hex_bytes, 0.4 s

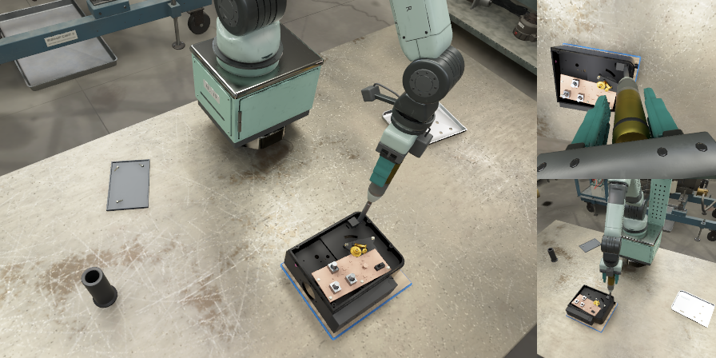R 273 596 484, -4 100 -7, 60 8 79, 46. Camera 829, 6 80 60, 100 -8 0

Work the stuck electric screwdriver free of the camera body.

8007FF7F380080A229821
